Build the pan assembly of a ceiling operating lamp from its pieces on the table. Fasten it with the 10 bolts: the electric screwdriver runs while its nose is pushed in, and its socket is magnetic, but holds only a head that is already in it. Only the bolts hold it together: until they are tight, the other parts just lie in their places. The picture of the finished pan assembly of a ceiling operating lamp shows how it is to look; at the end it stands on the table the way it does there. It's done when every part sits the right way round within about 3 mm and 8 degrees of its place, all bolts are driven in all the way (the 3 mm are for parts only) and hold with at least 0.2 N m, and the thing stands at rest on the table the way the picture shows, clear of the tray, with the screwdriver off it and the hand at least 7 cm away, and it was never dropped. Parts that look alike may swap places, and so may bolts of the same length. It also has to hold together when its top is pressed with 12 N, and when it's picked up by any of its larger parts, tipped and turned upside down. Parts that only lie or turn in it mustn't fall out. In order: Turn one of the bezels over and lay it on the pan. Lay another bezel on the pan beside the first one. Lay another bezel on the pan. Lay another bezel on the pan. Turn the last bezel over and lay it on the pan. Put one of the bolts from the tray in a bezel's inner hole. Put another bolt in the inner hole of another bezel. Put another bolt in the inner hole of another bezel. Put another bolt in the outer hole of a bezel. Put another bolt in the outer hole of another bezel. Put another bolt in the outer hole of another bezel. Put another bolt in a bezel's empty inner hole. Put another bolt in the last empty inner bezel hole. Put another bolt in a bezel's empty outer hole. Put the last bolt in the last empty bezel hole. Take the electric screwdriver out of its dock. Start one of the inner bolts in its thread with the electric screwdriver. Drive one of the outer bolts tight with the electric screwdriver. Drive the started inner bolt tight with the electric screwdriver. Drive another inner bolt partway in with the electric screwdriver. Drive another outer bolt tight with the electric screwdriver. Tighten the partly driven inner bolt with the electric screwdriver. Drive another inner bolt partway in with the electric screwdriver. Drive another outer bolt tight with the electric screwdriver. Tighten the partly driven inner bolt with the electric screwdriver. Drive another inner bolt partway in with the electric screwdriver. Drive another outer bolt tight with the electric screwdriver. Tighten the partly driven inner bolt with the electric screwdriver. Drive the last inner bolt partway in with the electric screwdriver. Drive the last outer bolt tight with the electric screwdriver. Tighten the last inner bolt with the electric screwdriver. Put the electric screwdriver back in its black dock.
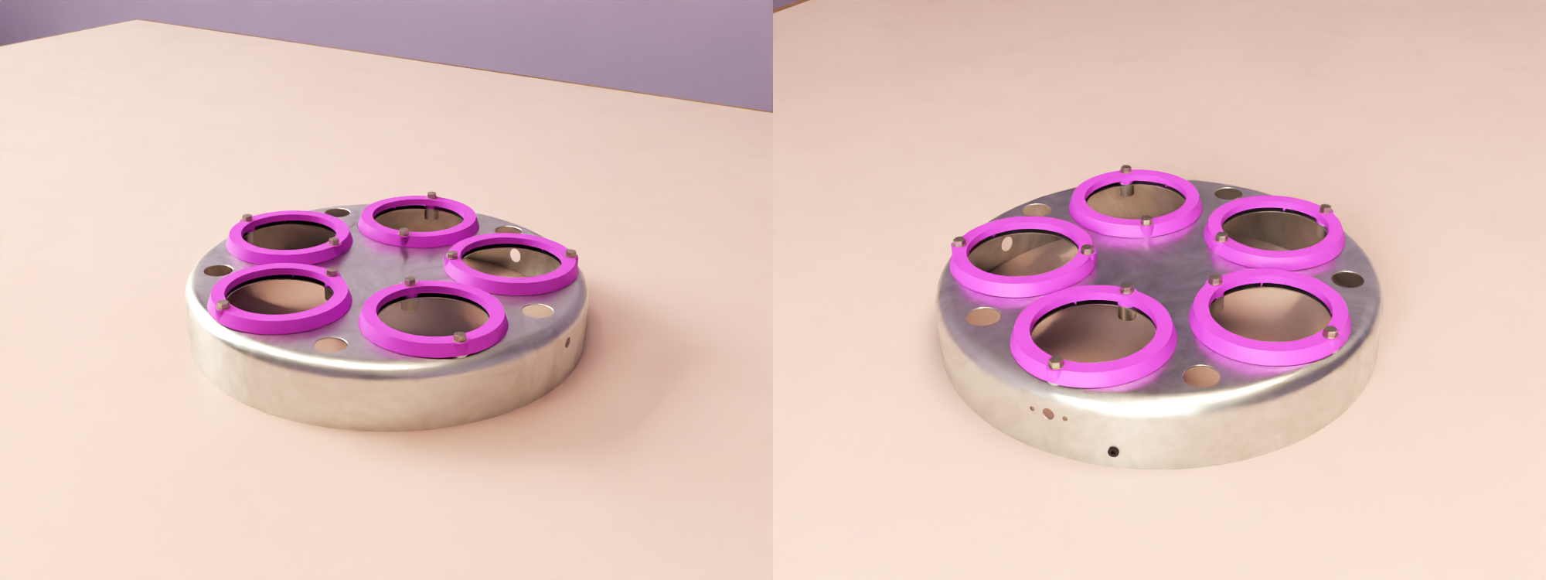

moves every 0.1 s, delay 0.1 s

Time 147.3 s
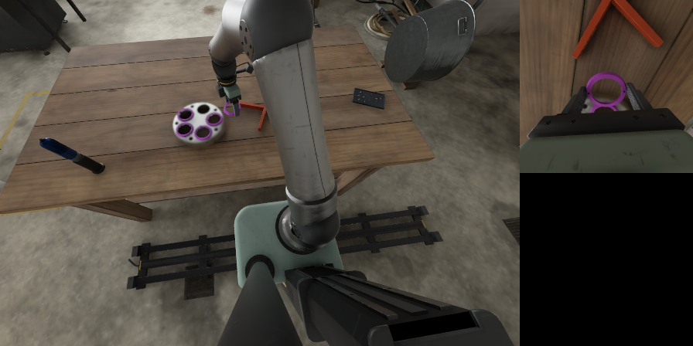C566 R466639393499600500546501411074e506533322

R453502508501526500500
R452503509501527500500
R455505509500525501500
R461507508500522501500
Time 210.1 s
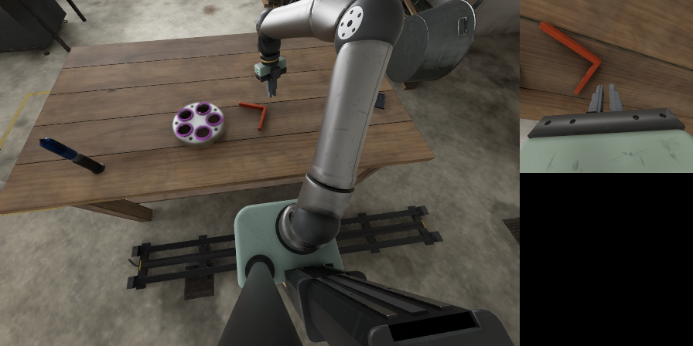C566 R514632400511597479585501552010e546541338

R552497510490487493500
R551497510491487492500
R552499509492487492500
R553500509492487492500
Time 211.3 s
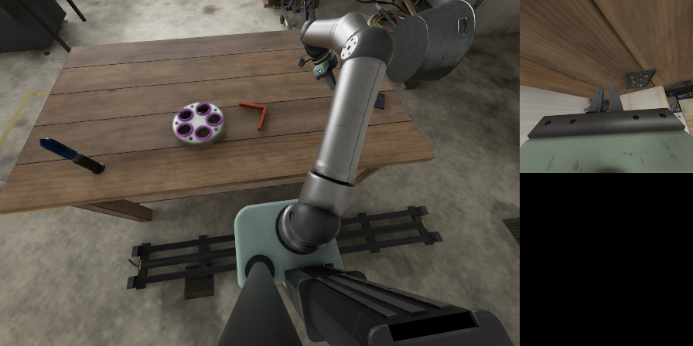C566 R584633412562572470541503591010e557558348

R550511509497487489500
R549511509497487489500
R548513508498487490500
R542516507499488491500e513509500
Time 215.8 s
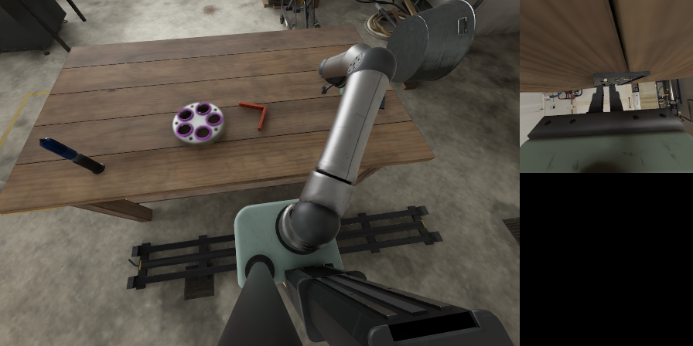C566 R621649417585552489512502599010e567569351

R501507499500499500500
R501507500
R501505500
R500503500
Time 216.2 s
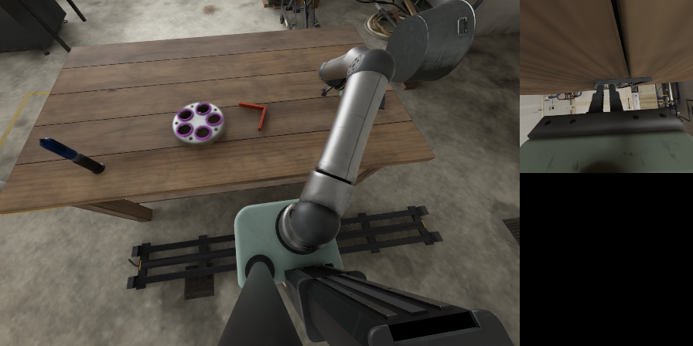C566 R622652417585552489512502599010e567570351

hold
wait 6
R500501500500500500490
hold
hold
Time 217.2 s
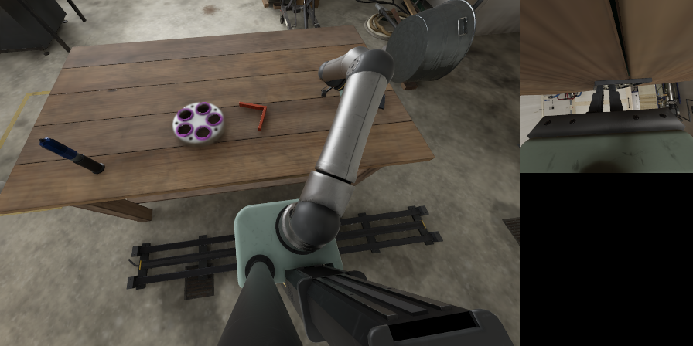C566 R622652417585551489512502599006e567570351

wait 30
R500500500
R500497500
R499490499
R497483498500500501500
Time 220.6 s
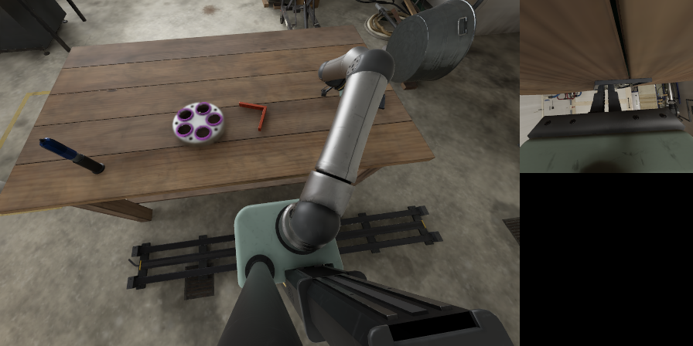C566 R622651417585552489511502599006e567569351

R489479494500501503500
R480478489500502505500e499476487
R470481483501502507500
R462485479501502508500
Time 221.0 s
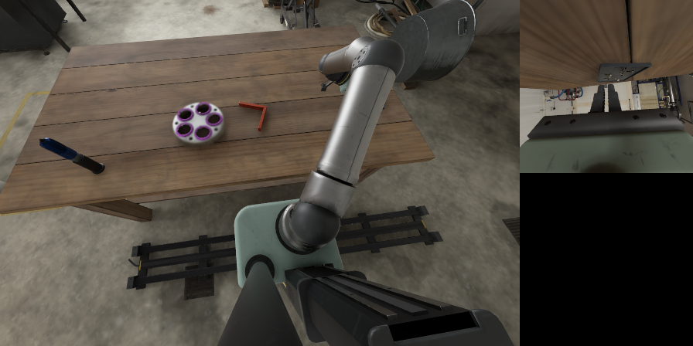C566 R617643414583555489512502599006e566562347

R457489477501503509500
R457491477501503510500e495474483
R457491477502503510500
R457490476502503510500
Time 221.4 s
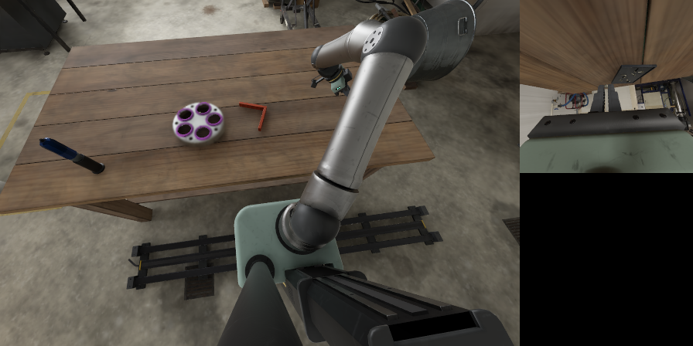C566 R599638405574566488515502599006e563549339

R455491476502503510500
R455492477502503510500e493480481
R453493481502503510500
R452494485502503510500
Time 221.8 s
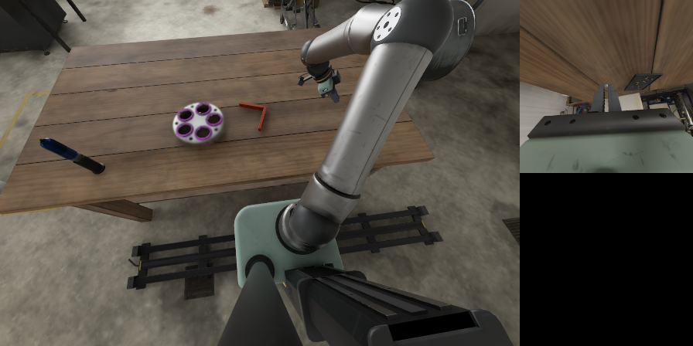C566 R577633393562577488519500598006e559537329

R451495489502503510500
R451496491502503510500
R451498492502502510500e494494494
R451500491503502510500
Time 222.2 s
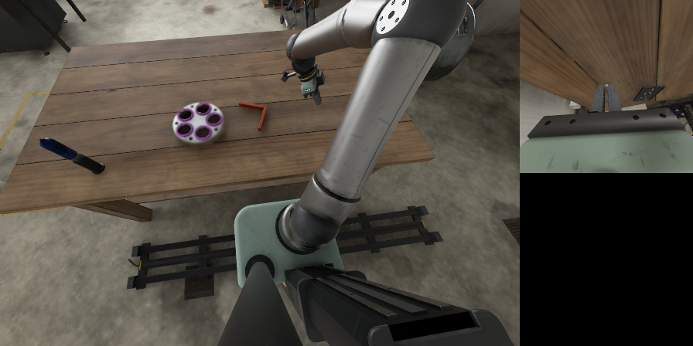C566 R559631389551585488523500597006e555533326

R451499491503503511500
R450497491503503511500
R450499491503503510500
R450501490503503510500e493497498
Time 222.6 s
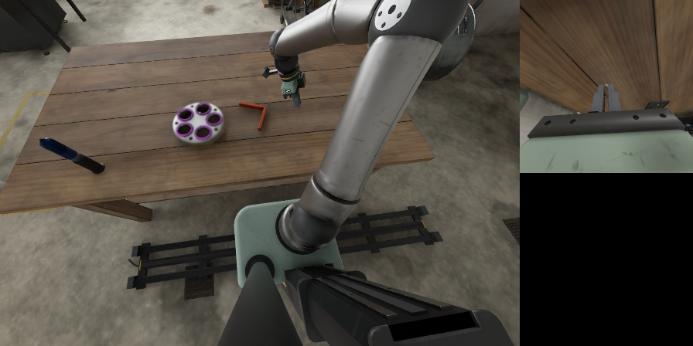C566 R537631385537592491526499596006e551530323

R449502491504503510500
R449501491504503510500
R447501490503502510500
R448501491503502510500e492500502
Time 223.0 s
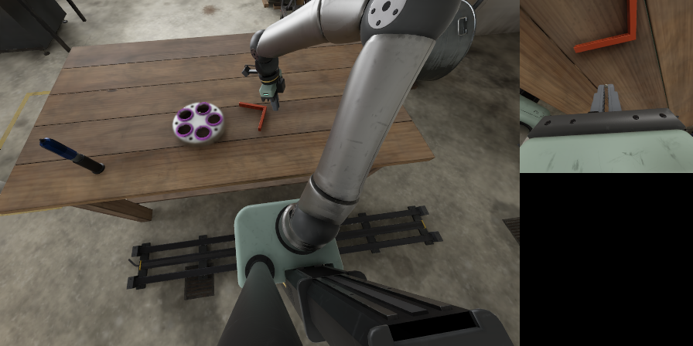C566 R514632380523597495531498595006e547529323

R451501491504503510500
R453500492504503510500
R452499493504503510500
R451500496505503509500
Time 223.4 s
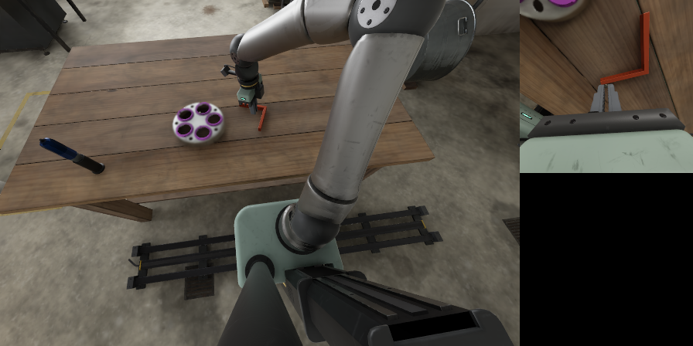C566 R492632376508600500535497594006e543528323

R451501498505503509500e488504507
R450501501504502510500
R451500505504502510500
R451499508505503509500
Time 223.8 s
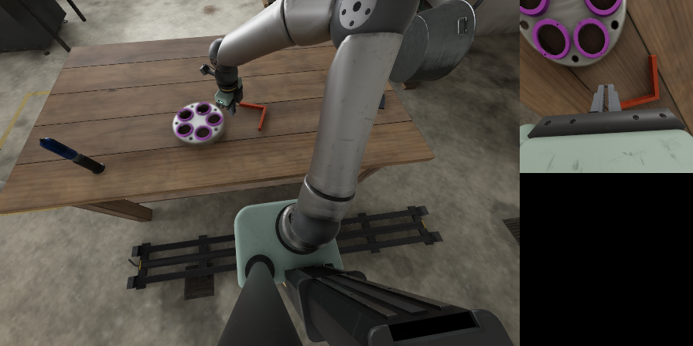C566 R470632375494600506539497592006e537530326

R451500508505503509500
R450501507505503509500
R449501507505502509500
R451503507505502508500
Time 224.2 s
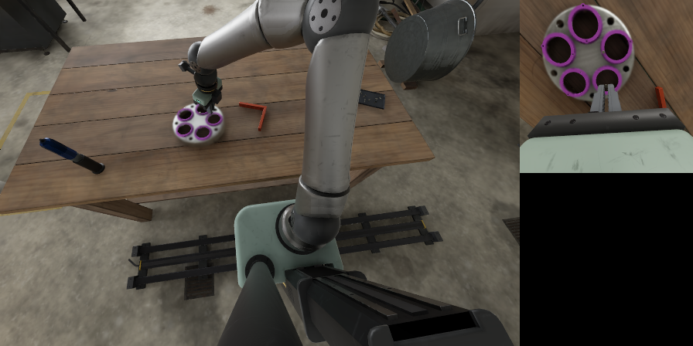C566 R448633378481597513544496590006e527534330

R457507506504502507500e477512509
R465510505504502506500
R480514503
R491514501501501502500
